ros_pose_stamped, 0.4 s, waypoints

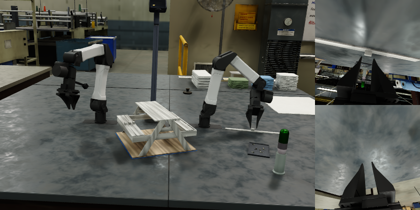R 268 -398 145, 25 -7 -97, 25 97 0, 23. L 118 564 32, 66 -9 -75, 13 99 0, 30. Camera 1751 82 589, -96 -3 -27, -4 100 3
right_pose: {position: {x: 0.2684, y: -0.3985, z: 0.1452}, orientation: {x: 0.127, y: 0.984, z: -0.017, w: 0.128}}
right_gripper: {position: 0.0228}
left_pose: {position: {x: 0.1178, y: 0.5644, z: 0.0324}, orientation: {x: 0.061, y: 0.933, z: -0.025, w: 0.353}}
left_gripper: {position: 0.0300}

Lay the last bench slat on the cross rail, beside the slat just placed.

right_pose: {position: {x: 0.2685, y: -0.3985, z: 0.1452}, orientation: {x: 0.126, y: 0.984, z: -0.017, w: 0.128}}
left_pose: {position: {x: 0.1099, y: 0.5637, z: 0.0459}, orientation: {x: 0.063, y: 0.963, z: -0.015, w: 0.260}}
